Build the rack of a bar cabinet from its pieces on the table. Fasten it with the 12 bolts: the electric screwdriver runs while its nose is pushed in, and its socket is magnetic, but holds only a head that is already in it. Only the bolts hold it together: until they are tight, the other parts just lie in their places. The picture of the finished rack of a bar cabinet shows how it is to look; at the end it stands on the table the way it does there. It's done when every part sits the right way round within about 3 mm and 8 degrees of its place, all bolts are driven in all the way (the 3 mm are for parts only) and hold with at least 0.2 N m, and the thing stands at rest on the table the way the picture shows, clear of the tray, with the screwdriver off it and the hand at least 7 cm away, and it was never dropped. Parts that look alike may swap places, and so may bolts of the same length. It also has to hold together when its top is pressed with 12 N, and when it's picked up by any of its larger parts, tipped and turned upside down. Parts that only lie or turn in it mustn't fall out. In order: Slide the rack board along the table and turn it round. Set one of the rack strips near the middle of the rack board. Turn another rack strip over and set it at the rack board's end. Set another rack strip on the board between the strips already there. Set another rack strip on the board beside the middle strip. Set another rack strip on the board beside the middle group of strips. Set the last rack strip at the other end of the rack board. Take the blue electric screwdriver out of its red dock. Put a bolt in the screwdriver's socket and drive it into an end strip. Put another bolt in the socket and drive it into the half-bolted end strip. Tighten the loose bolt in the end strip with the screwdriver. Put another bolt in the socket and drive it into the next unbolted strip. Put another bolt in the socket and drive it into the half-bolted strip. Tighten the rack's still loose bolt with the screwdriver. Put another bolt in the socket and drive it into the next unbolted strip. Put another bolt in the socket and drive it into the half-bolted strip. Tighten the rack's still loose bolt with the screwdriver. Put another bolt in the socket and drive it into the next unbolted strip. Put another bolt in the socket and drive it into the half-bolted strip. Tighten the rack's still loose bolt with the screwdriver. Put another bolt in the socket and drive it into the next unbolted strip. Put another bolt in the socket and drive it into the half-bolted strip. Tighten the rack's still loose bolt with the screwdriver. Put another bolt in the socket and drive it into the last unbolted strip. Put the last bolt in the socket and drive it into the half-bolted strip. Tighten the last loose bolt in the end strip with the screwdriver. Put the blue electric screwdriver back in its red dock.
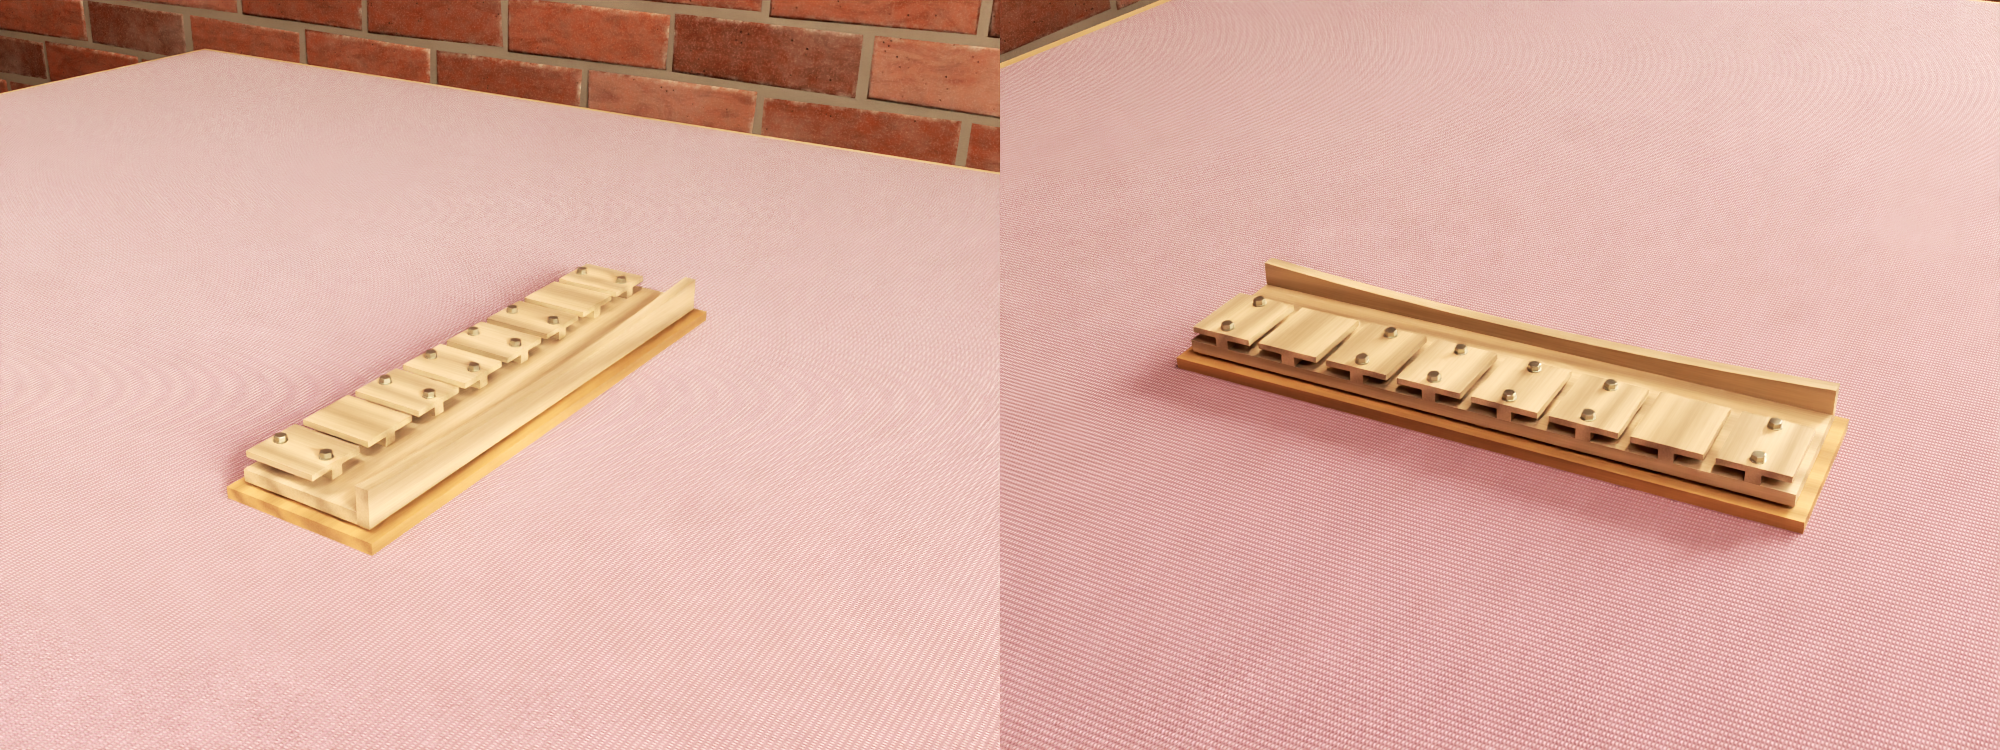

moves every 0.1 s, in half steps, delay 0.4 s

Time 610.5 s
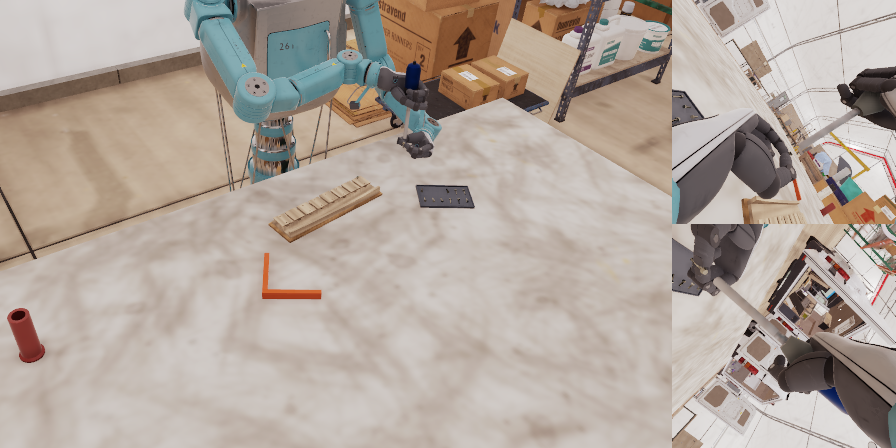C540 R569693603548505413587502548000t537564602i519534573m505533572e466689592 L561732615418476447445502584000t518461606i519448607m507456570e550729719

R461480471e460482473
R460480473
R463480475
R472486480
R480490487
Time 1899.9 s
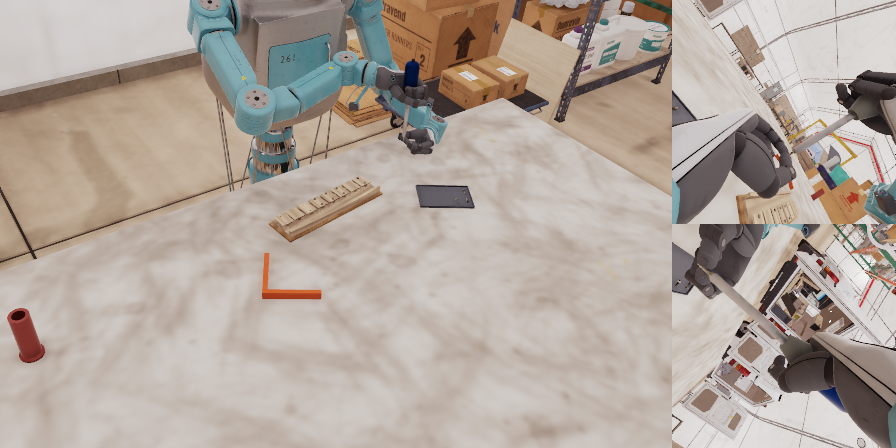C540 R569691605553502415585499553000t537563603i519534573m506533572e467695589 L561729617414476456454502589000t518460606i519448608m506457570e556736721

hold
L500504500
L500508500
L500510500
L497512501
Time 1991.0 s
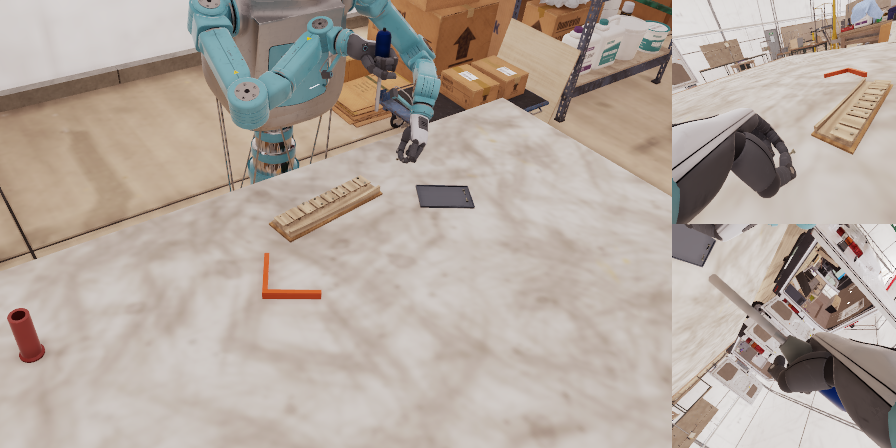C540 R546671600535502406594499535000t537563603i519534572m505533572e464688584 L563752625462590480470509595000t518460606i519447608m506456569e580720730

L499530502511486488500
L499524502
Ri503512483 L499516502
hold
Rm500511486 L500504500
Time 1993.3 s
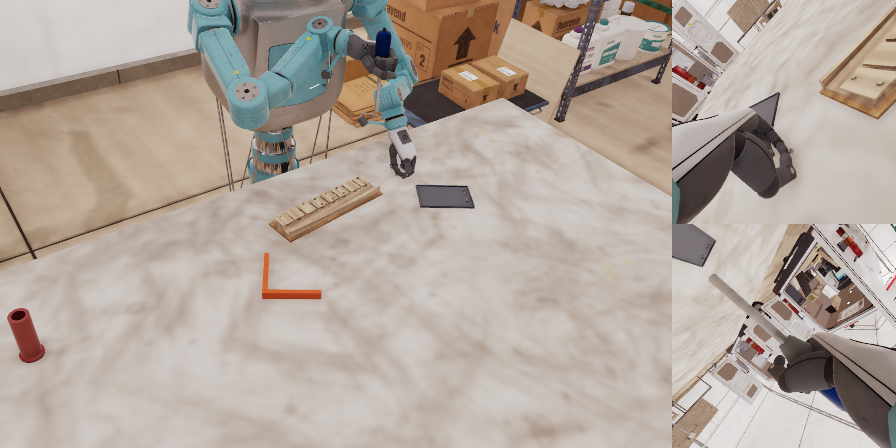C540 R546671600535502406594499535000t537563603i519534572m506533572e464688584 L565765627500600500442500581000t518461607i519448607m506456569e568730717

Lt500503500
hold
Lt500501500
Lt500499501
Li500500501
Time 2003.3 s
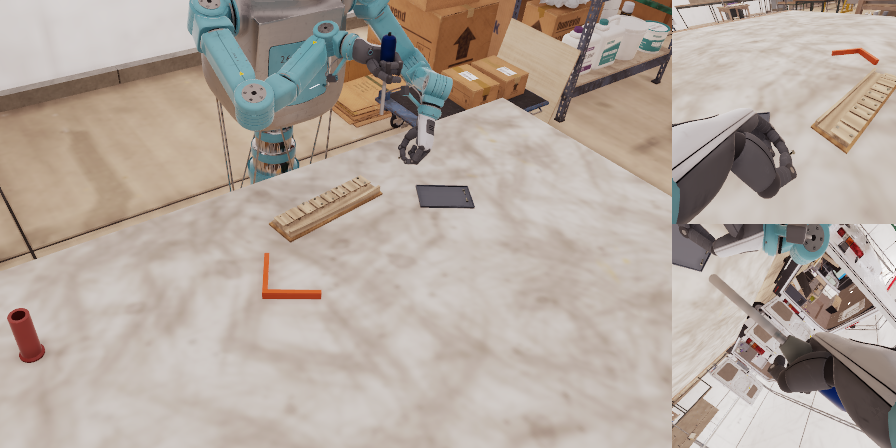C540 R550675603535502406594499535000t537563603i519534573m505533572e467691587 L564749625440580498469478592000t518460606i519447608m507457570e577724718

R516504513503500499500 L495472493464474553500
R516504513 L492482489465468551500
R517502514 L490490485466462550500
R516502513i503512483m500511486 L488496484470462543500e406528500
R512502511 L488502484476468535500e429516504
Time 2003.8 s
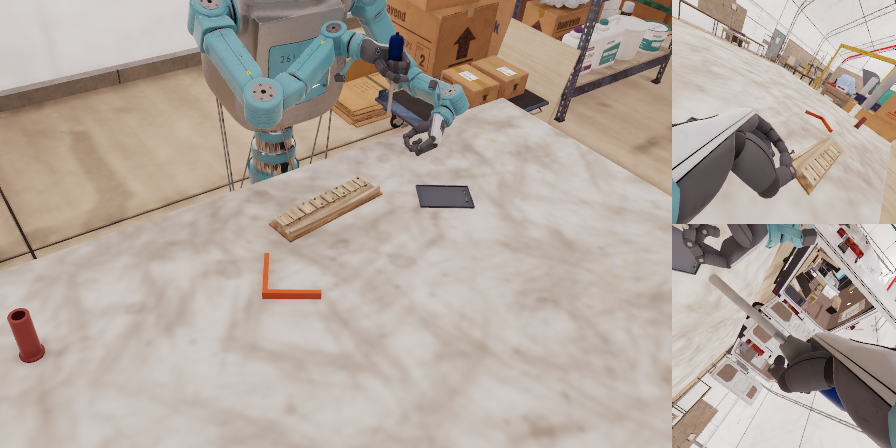C540 R555676607535502406594499535000t537563603i519534573m505533572e472691590 L563736623410533473470495595000t518460606i519448607m507457570e566731722

R510502508 L493504484484476525500e453508502
R506500506 L495504488491484516500
L497504494495492509500
hold
R500500500
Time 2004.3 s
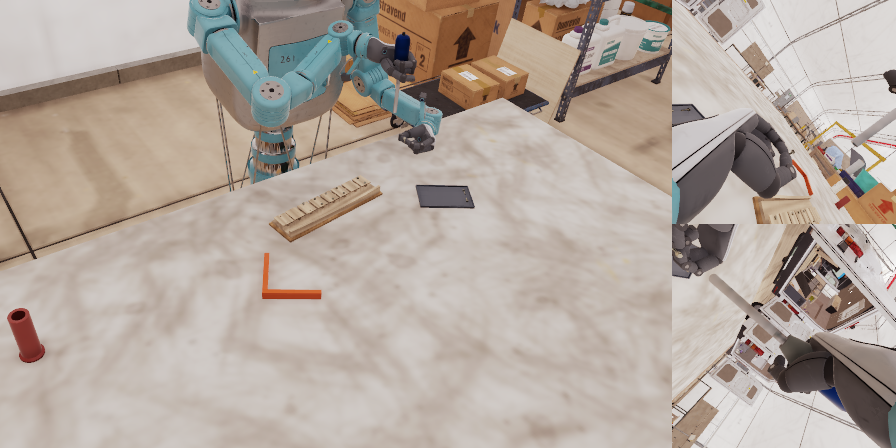C540 R559677610534502406594498534000t537563603i520534573m505533572e476692593 L562732618419485443442503581000t518460606i519448607m507457570e544739722

hold
hold
hold
Ri502512483
hold
R500498500502500501500
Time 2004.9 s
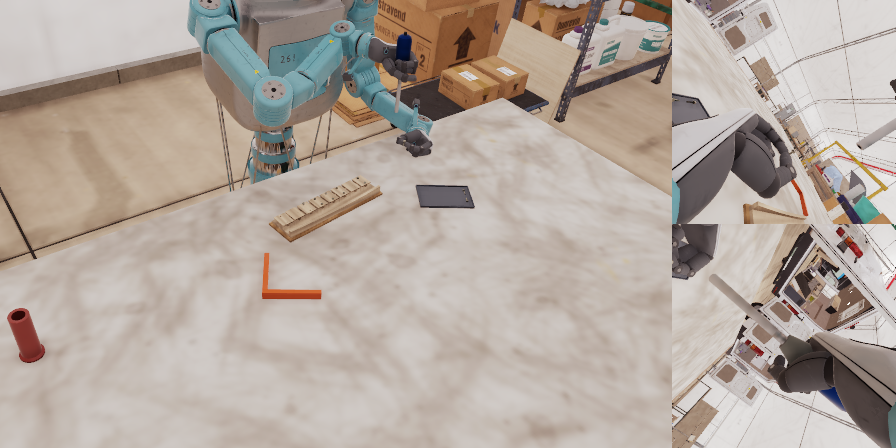C540 R560677611535502406594498535000t537563603i520534573m505533572e477692594 L561732616426476438436502576000t518460606i519448607m507457570e539740721

hold
hold
hold
hold
Li500501500
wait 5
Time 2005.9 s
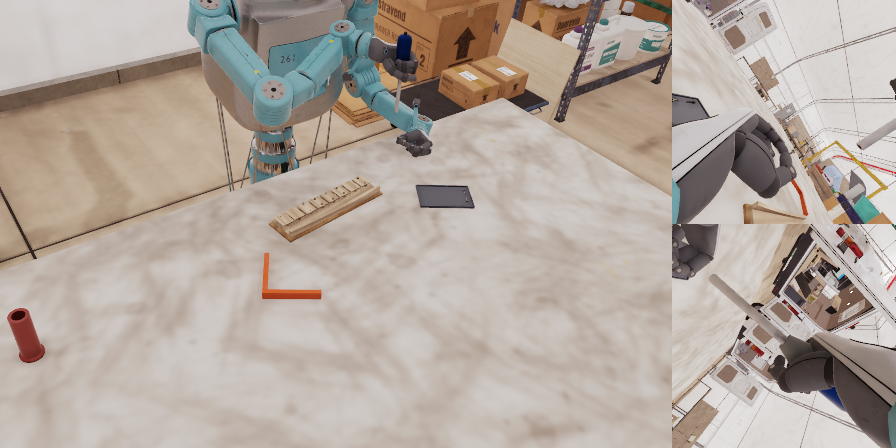C540 R560677611535502406594498535000t537563603i519534572m505533572e477692594 L561732616425476438436502577000t518460606i519448607m507457570e539740721

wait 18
Ri503512483
hold
hold
hold
hold
hold
hold
hold
hold
hold
Ri502512483
hold
hold
hold
hold
hold
hold
hold
hold
hold
Rm501511486
hold
hold
hold
hold
hold
R500500500 Le505498507
R504506497m500511486 L498498499
R508512493 L499498502500498500500e509498509
R511518488
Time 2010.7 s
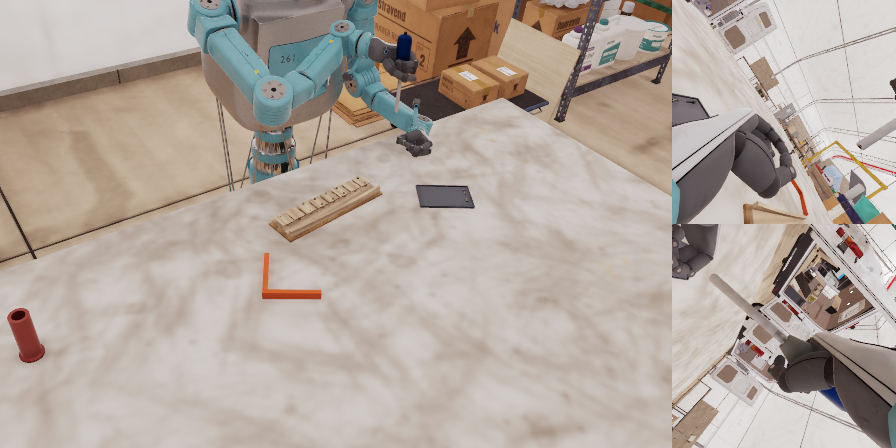C540 R560677611535502406594498535000t537563603i519534572m506533572e477692594 L561732616425476438436502577000t518460606i519448608m507457570e539740721

R515524485502502501500 L500500500500498500500e510498510
R520530481e497506501
R520532481502502501500 L500500500500498500500e510498510
R516530484
R511528488 L499500502500498500500
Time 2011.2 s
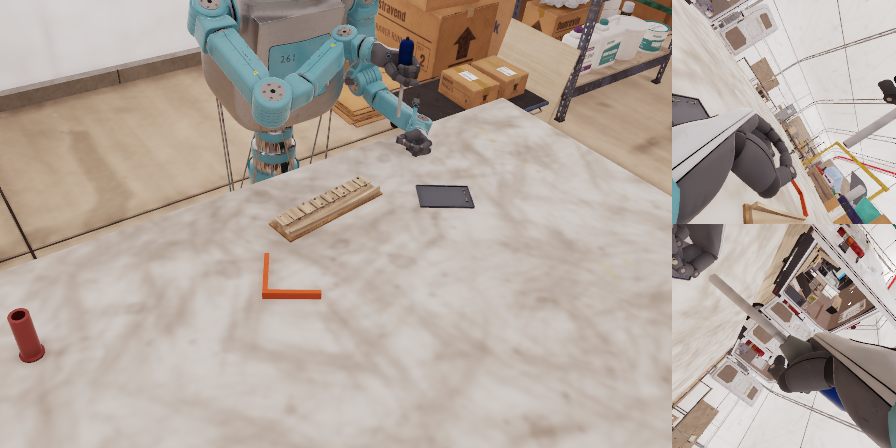C540 R562681609534502406594499534000t537563603i519534572m506533572e476693594 L561732616426476437435502576000t518460606i519448608m507457570e540739723

R507522492501502498500m500511486 L500500500500498500500e504498505
R505516496
R503512499502500501500 L500500500
R499510502
R497506501
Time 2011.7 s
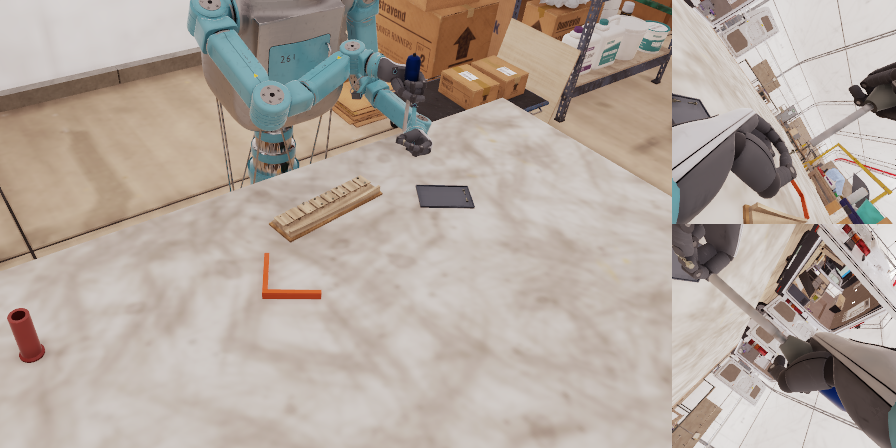C540 R566689604533503406595499533000t537563603i519534572m506533572e475695594 L561732616427476436434502575000t518460606i519448608m507457570e542739725

R500502500
hold
hold
hold
hold
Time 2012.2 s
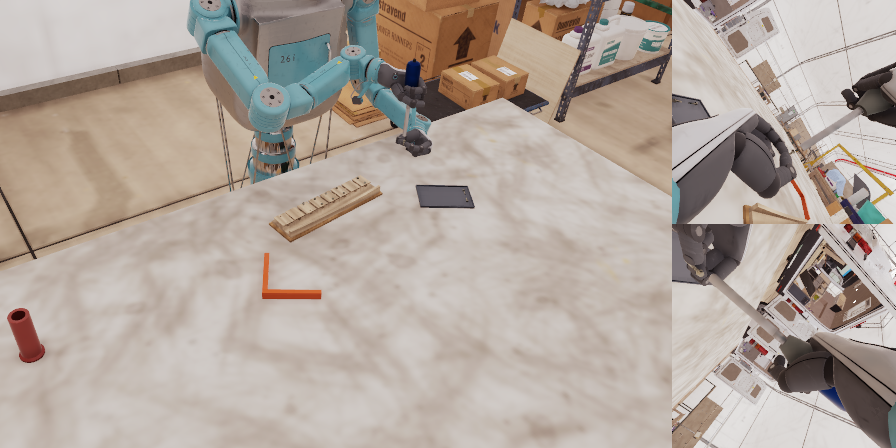C540 R566692604532503405595498532000t537563603i519534572m506533572e475697595 L561732616427476436433502575000t518460606i519448608m507457570e543739725

Ri503512483
hold
hold
hold
hold
hold
Rm499511486
hold
hold
Ri502512483
Rm500511486
hold
hold
hold
hold
Rm501511486
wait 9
Rm500511486
hold
hold
hold
hold
hold
hold
Lt499499500
hold
hold
Li500502499
Ri503512483
hold
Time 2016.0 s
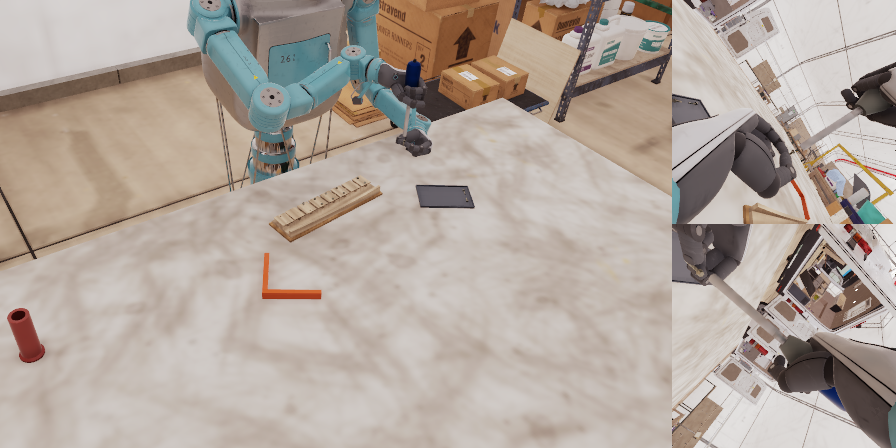C540 R566692604532503405595499532000t537563603i519534572m506533572e475697595 L561732616427476436433502575000t518460606i519448608m507457570e543739725

hold
hold
hold
hold
hold
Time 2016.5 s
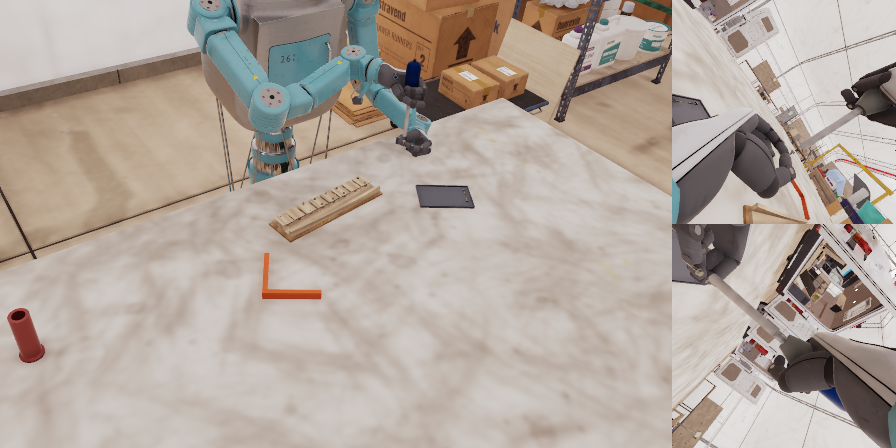C540 R566692604532503405595499532000t537563603i520534572m506533572e475697595 L561732616427476436433502575000t517460607i519448608m507457570e543739725

hold
hold
Ri502512483
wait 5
Lt501499499
hold
hold
hold
hold
Li500501500
Rm499511486
hold
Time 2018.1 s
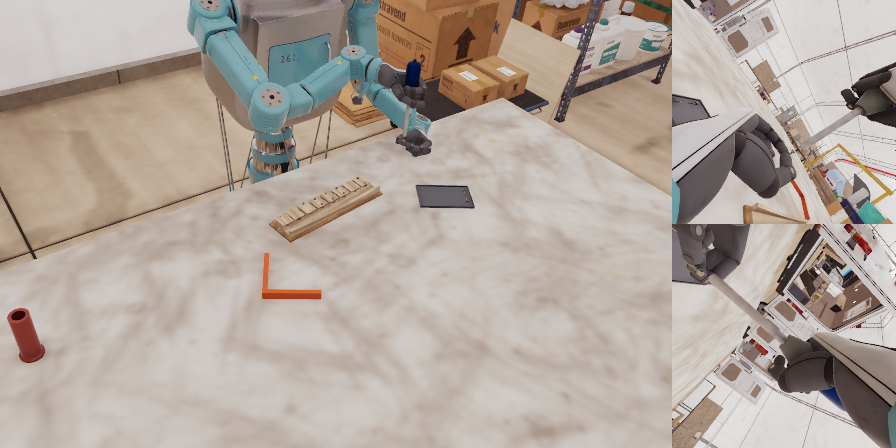C540 R566692604532503405595499532000t537563603i519534572m506533572e475697595 L561732616427476436433502575000t518460606i519448608m507457570e543739725

Li500501499
Rm500511486
hold
hold
hold
hold
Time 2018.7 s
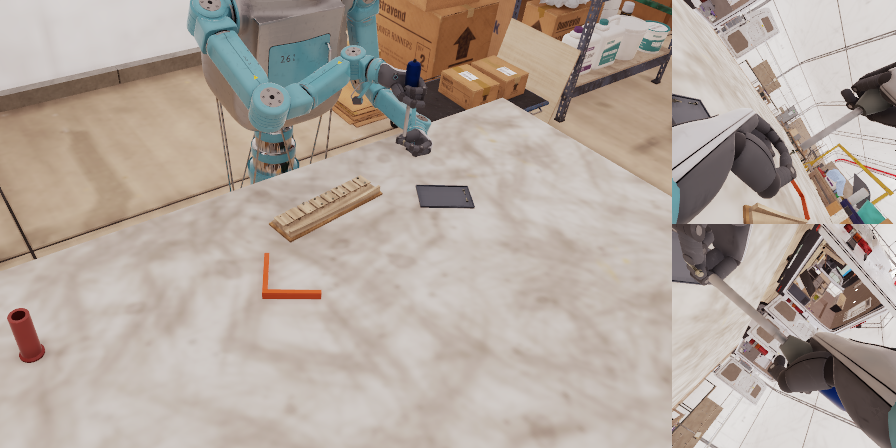C540 R566692604532503405595499532000t537563603i519534572m505533572e475697595 L561732616427476436433502575000t518460606i519448608m507457570e543739725

hold
Rm501511486
hold
L500498504
L498496508
L498494508
L500492504
L499492502
hold
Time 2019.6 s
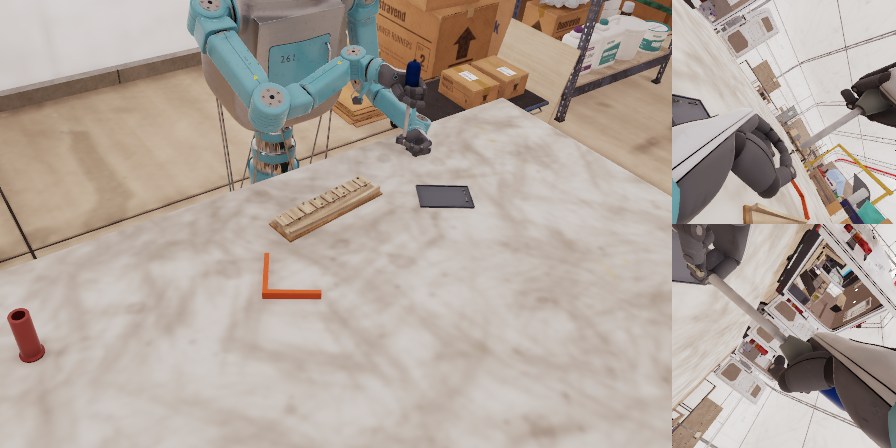C540 R566692604532503405595499532000t537563603i519534572m506533572e475697595 L561732616427476436433502575000t518460606i519448608m507457570e543739726

Rm500511486 L500496500
hold
L500496500
Ri503512483 L500496500
L500496500
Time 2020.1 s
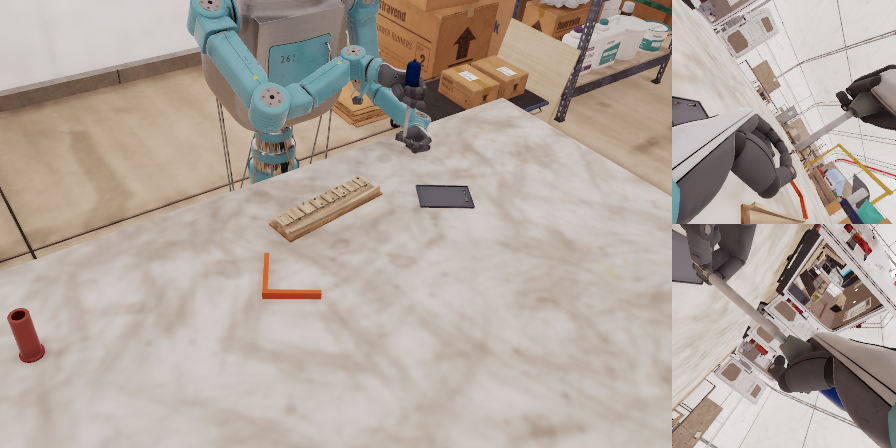C540 R566692604532503405595499532000t537563603i519534572m506533572e475697595 L561730617427476436433502575000t518460606i519448608m507457570e543739727

hold
L500496500
hold
hold
hold
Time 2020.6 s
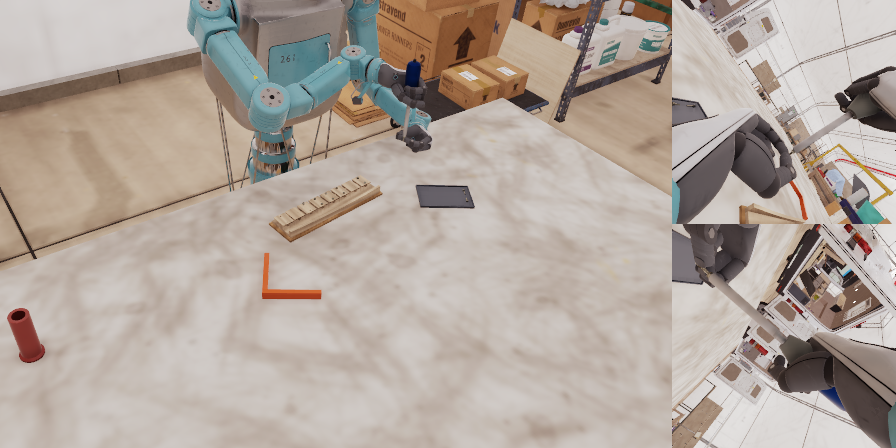C540 R566692604532503405595499532000t537563603i520534572m506533572e475697595 L561729617427476436433502575000t518460606i519448608m507457570e543738727

hold
L500502500
L500506500
Ri502512483 L497510501t499499500
L497512501
L500514500
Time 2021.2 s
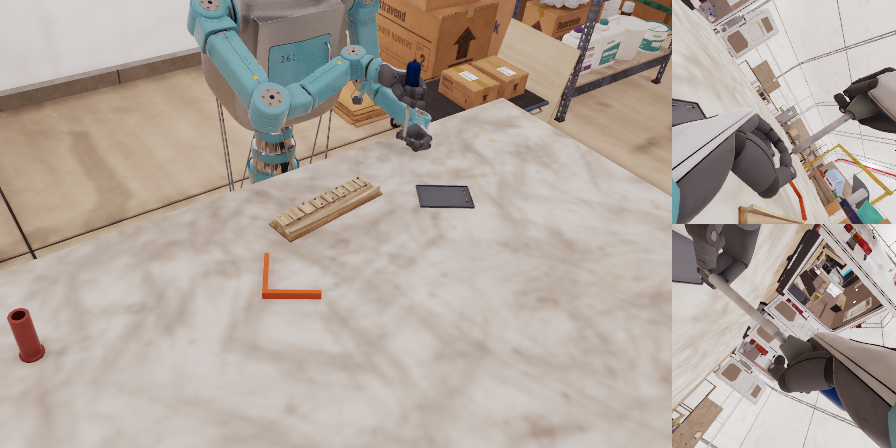C540 R566692604532503405595499532000t537563603i520534572m506533571e475697595 L561729617427476436433502575000t518460606i519448608m507457570e544738728

L502510497t500499499
L504506493t501499499
L503504495
hold
hold
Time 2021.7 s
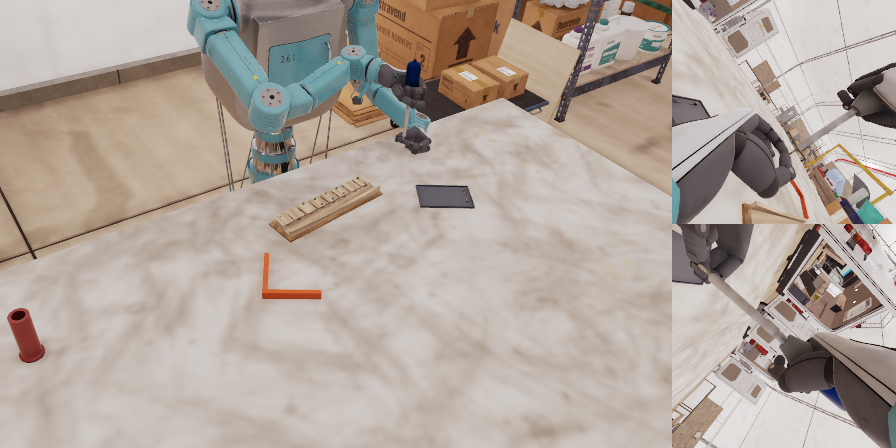C540 R566692604532503405595499532000t537563603i519534572m506533571e475697595 L561732617427476436433502575000t517460606i519448608m507457570e542739727

hold
hold
hold
hold
hold
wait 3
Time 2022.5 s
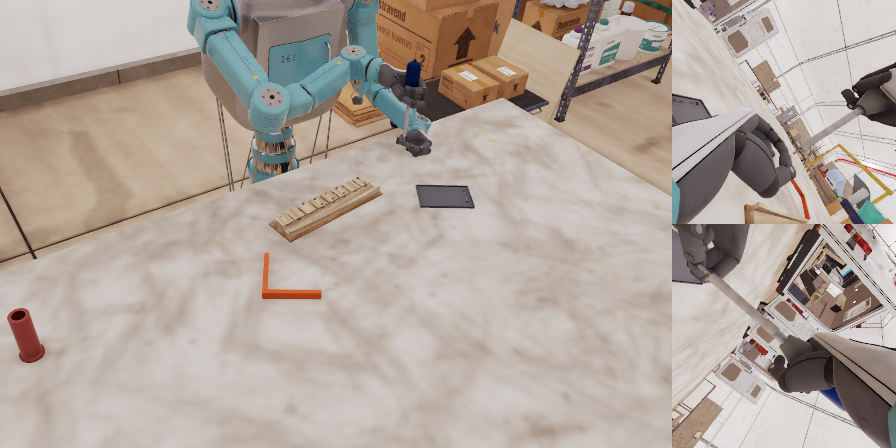C540 R566692604532503405595499532000t537563603i519534572m506533571e475697595 L562732616427476436433502575000t518460606i519448607m507457570e543739725

hold
hold
Rm499511486
hold
hold
hold
Rm500511486
hold
hold
hold
hold
Rm501511486
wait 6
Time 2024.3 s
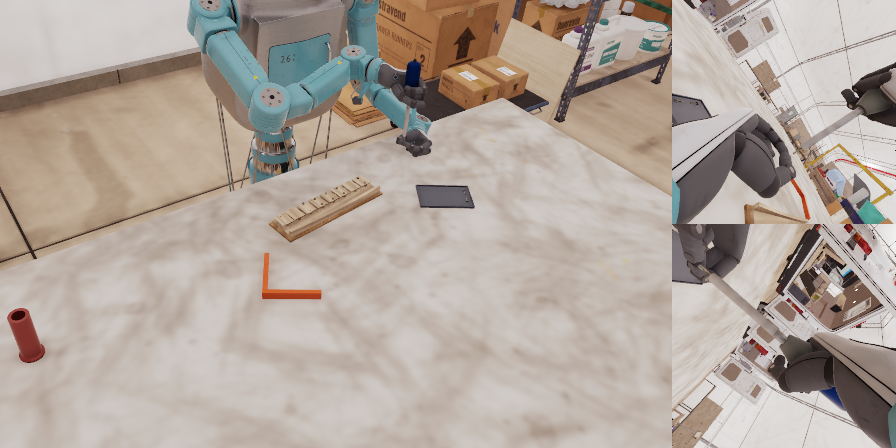C540 R566692604532503405595499532000t537563603i519534572m506533571e475697595 L562733616427476436433502575000t518460606i519448607m507457570e543739725

hold
hold
hold
hold
Rm500511486
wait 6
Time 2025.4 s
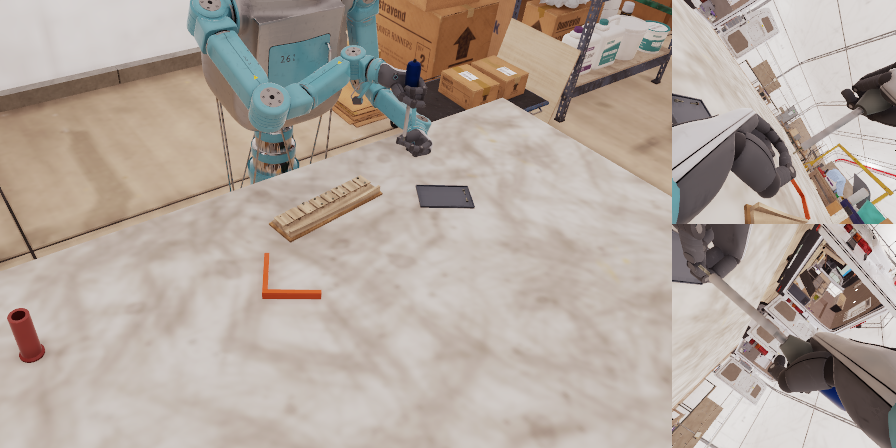C540 R566692604532503405595499532000t537563603i519534572m506533571e475697595 L562733616427476436433502575000t518460606i519448607m507457570e543739725

hold
hold
hold
Ri503512484
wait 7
Lt500498499i500502499
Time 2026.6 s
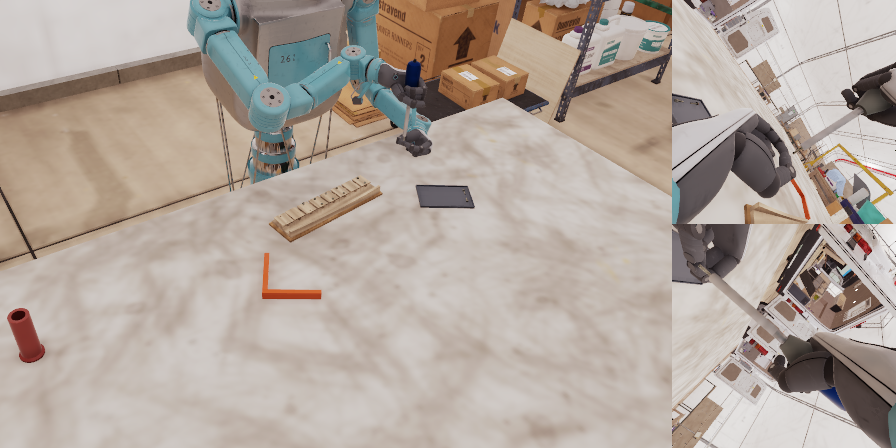C540 R566692604532503405595499532000t537563603i520535572m506533571e475697595 L562733616427476436433502575000t518460606i519448607m507457570e543739725

R498498499 L503502502t501494497i501506497m500500499
R493496496m499511486 L506504506t501489493i502511493m500499498
R487494490 L513506510501500498500t502485491i503513491m500500497
R478494486i502512484 L518508512502500497500
R464498473e466496474 L525508512506502490500t502489493i502509494m500501500
R450504466500502500500m500511486 L528506507509504480500t500498497i500500498m500501503
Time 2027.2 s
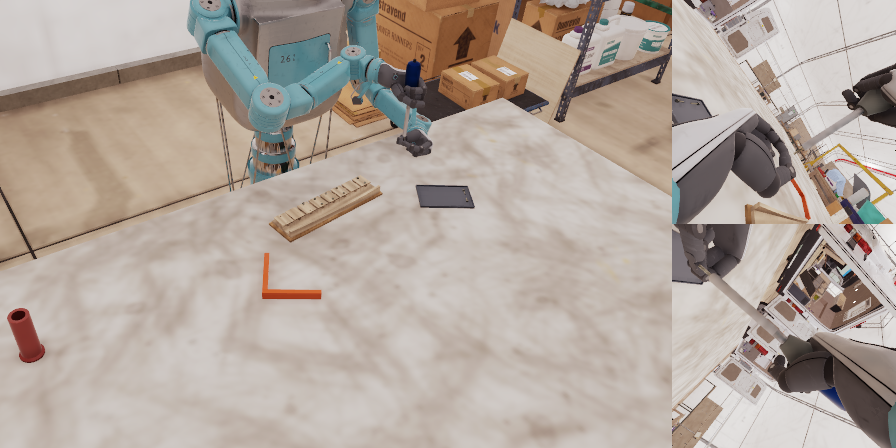C540 R566692604532503405595499532000t537563603i520535572m506533571e475697595 L562733617427476436433502575000t518459606i519449607m507457570e543739725

R439510457 L530502499516506468500t500505500i499494501m500500505
R430516452502504501500e425504465 L532500492522508457500i499493501
R425518449 L534498489527508451500t500505501m499499504
R423520448503504499500 L533496486528506449500
R423522448501504498500e408500476 L534496484529500448500
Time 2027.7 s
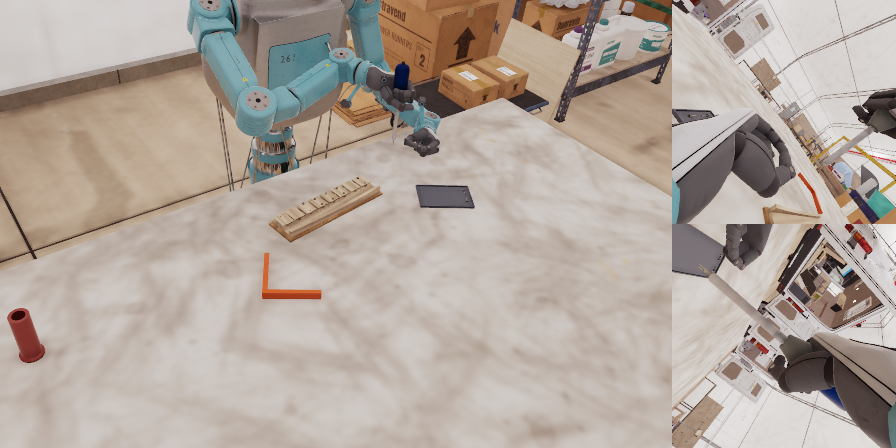C540 R557692598532502405595499532000t537563603i519535572m505533571e467697590 L568735619424487436435505576000t518459605i519449606m507457569e548738727

R423522448500504500500m501511486 L535496483529496448500
R421520449502504501500 L535498483528492449500
R421520449502504501500e399486492 L535502483528486449500
R424522451 L536506481527480451500
R432524453 L538512480528474454500
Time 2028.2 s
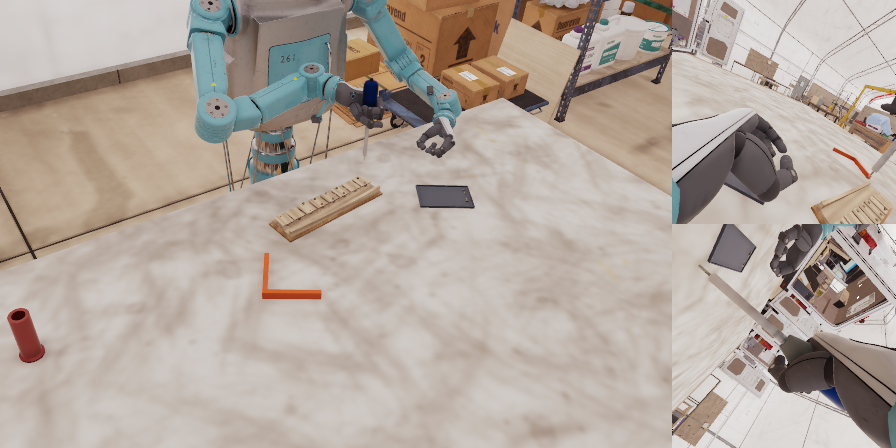C540 R537697584529503404596498529000t537563603i519535572m505533571e444698582 L577737616427538443443513581000t518464606i518442608m506456574e570728730

R440530460500502500500 L541520479529468459500
R447534464e436488512 L543524480532464467500
R453540469502502501500 L541528479536460476500
R460540473 L539528478538456485500
R466538479 L535526478539454492500
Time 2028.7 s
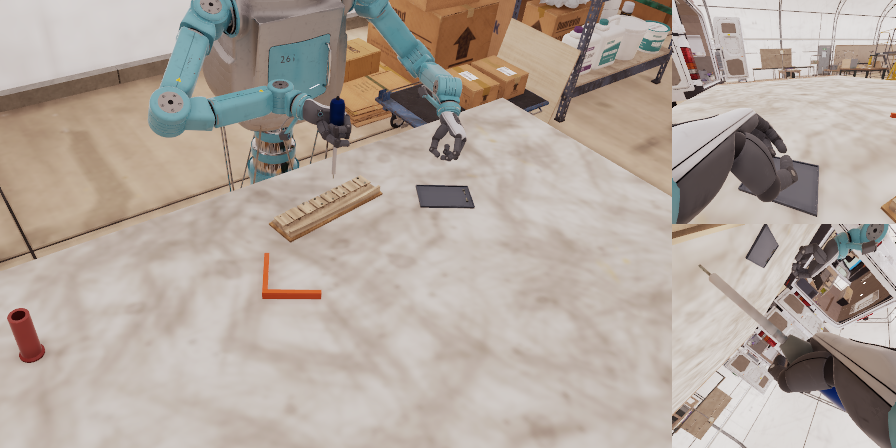C540 R517703571528503404596498528000t537563603i520535572m506533571e418695580 L588740611462577449436518575000t518464606i518442608m506456574e580721726

R473532483 L530524480539452496500
R482526488m500511487 L526522482538452498500
R488522493 L522520485535450499500
R495516497 L518518487530452499500
R500510500 L516516488528454499500
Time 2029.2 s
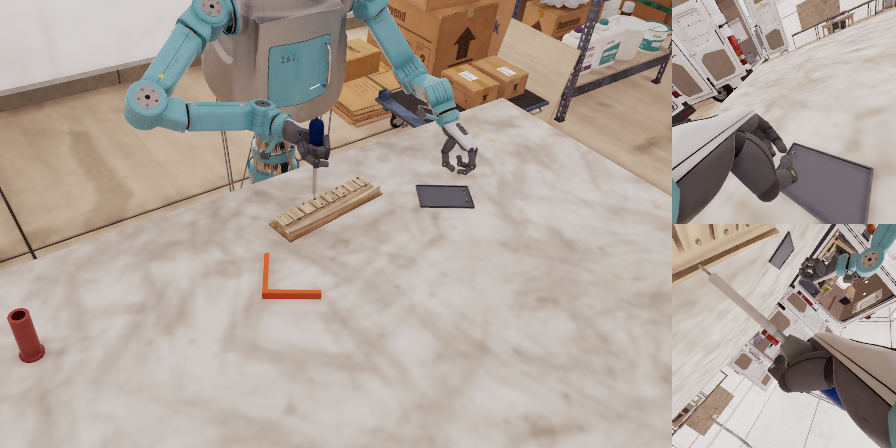C540 R506714564527503404596498527000t537563603i520535572m506533571e404693584 L599748606490595470414508551000t518464606i518442608m506456574e575725706

R502504501 L512512491522464498500
R500502500 L508508493514474499500
R499502502 L505506498510486499500
L500504500504494500500
hold
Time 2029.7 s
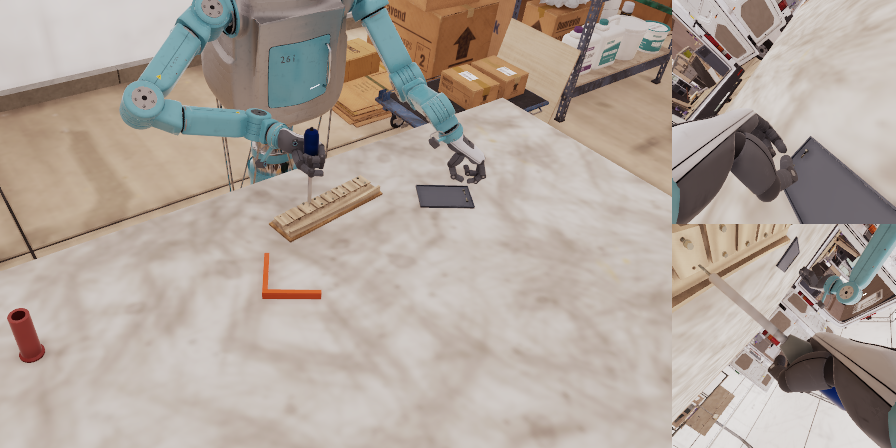C540 R504718562527503404596498527000t537563603i520535572m506534571e401694586 L605752603499600495401499511000t518464606i518442608m506456574e569719682

R500498500
hold
Rm499510487 L500500500
hold
hold
Ri502512484
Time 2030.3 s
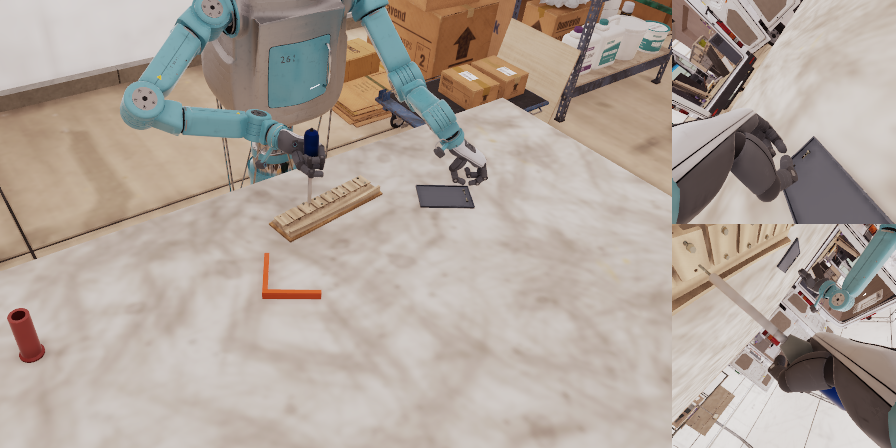C540 R504719563527503404596498527000t537563603i520535572m506534571e401694586 L606753603499600500400499501000t518464606i518442608m506456574e568716675

hold
hold
Rm500511487
hold
hold
Rm501510487
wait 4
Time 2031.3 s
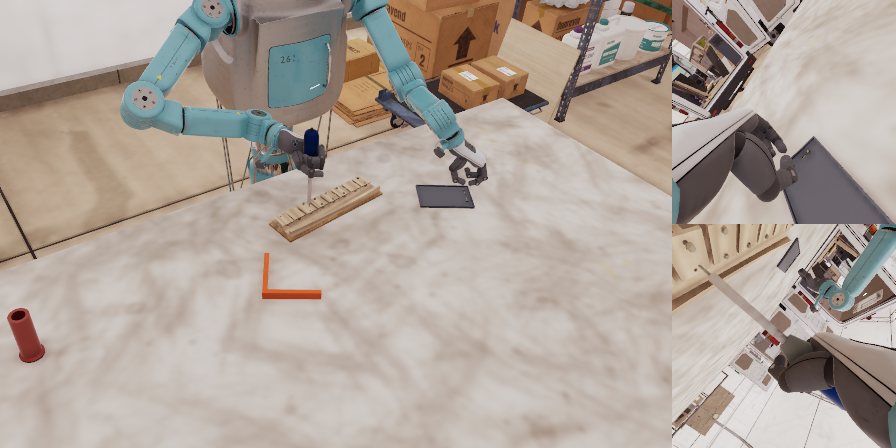C540 R504719562527503404596498527000t537563603i519535572m505534571e401694586 L606753603499600500400499501000t518464606i518442608m506456574e568716675

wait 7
Ri503511484
Rm500510487
hold
hold
hold
hold
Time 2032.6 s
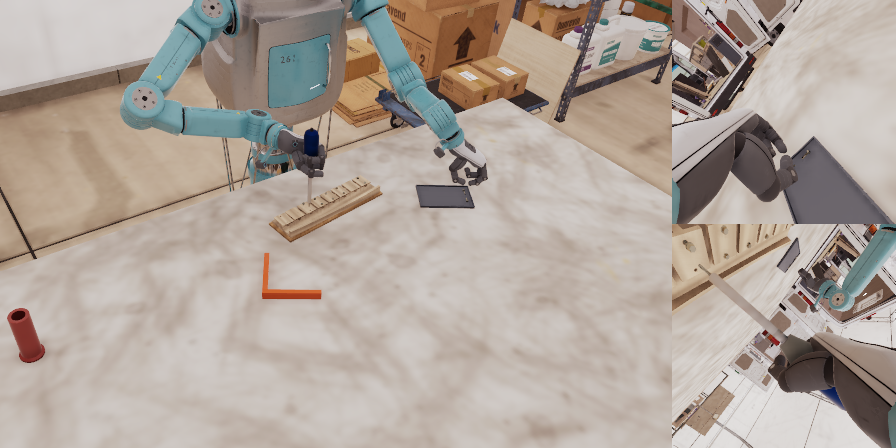C540 R504719562527503404596498527000t537563603i520535572m506534571e401694586 L606753603499600500400499501000t518464606i518442608m506456574e568716675

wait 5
Rm499510487
hold
hold
hold
Ri502511484
hold
Rm500510487
hold
hold
hold
hold
Rm501510487
hold
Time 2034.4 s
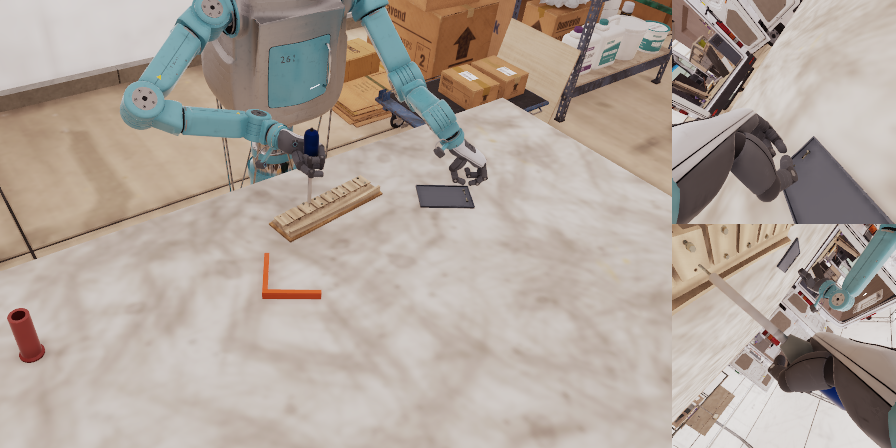C540 R504719562527503404596498527000t537563603i520535572m505534571e401694586 L606753603499600500400499501000t518464606i518442608m506456574e568716675

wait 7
Rm500510487
hold
hold
hold
hold
hold
Rm499511487
hold
hold
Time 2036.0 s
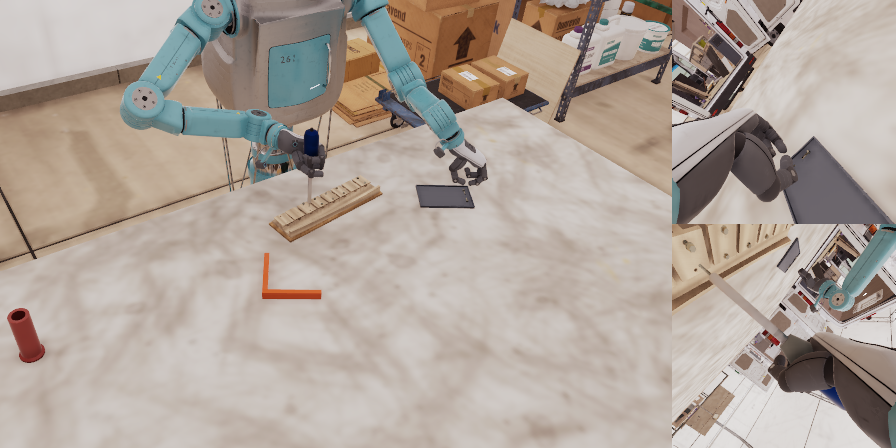C540 R504719562527503404596498527000t537563603i520535572m506534571e401694586 L606753603499600500400499501000t518464606i518442608m506456574e568716675

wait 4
Rm500511487
hold
hold
Rm501511487
hold
hold
hold
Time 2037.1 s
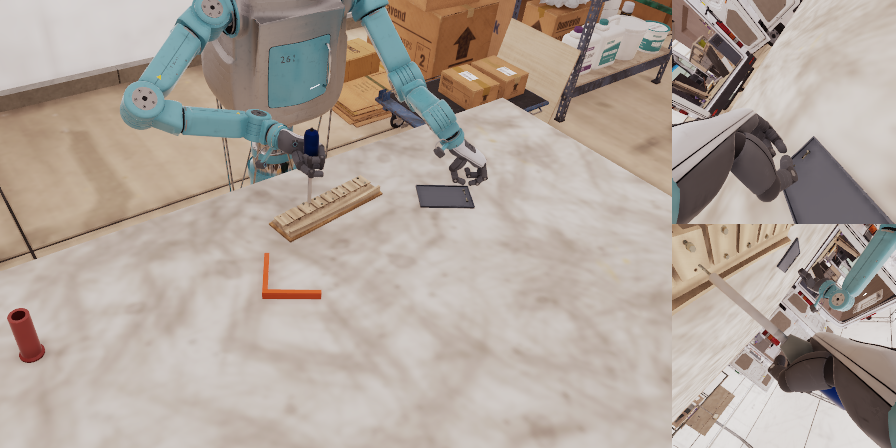C540 R504719562527503404596498527000t537563603i520535572m505534571e401694586 L606753603499600500400499501000t518464606i518442608m506456574e568716675

hold
hold
hold
Ri501511484
Rm500511487
hold
hold
hold
Ri502511484
hold
hold
hold
hold
Rm500511488
hold
Ri503511484
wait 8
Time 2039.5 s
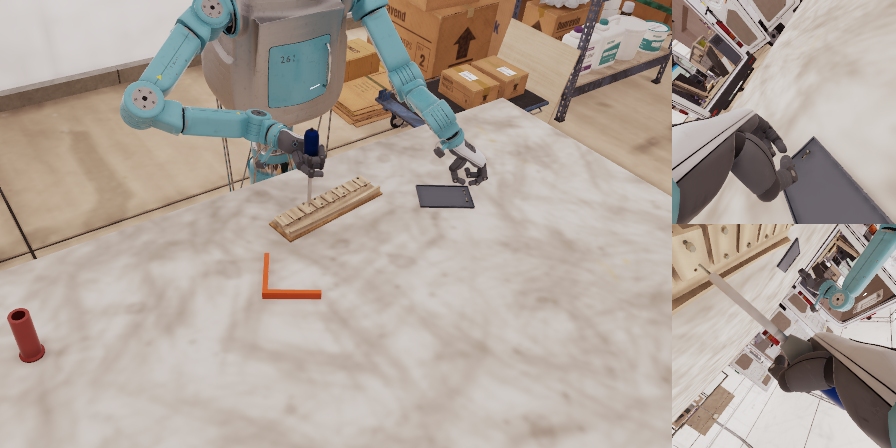C540 R504719562527503404596498527000t537564603i520535571m506534571e401694586 L606753603499600500400499501000t518464606i518442608m506456574e568716675

Rm499510487
hold
R502498497
R506498490
R508498486m500510487
R503500490i502511484
R499502497
hold
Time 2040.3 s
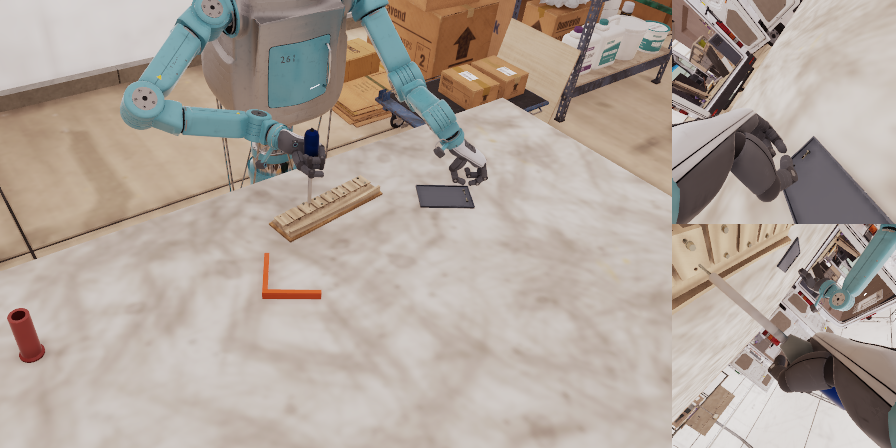C540 R505719562527503404596499526000t537564603i520535571m505534571e401694586 L606753603499600500400499501000t518464606i518442608m506456574e568716675

R500502500e504496497
R502504501
Rm501510487
R499502502
hold
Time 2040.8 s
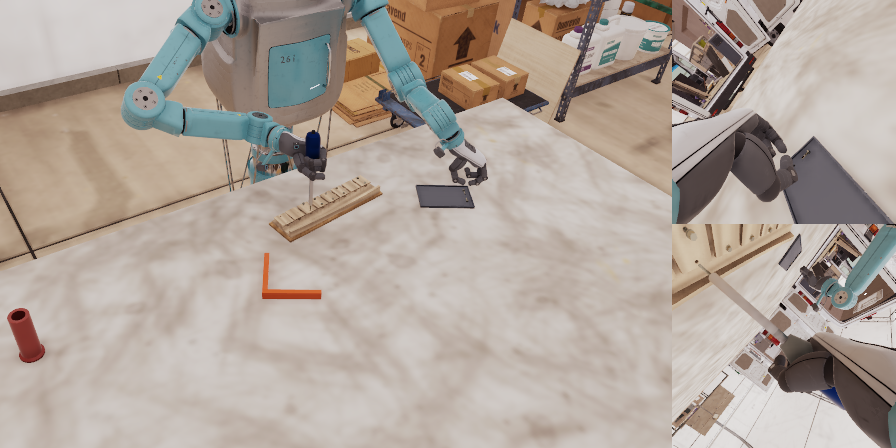C540 R505719560527503404596498527000t537564603i520535571m505534571e402694585 L606753603499600500400499501000t518464606i518442608m506456574e568716675

R498502499
R500502500
hold
R499500502
R499500502
hold
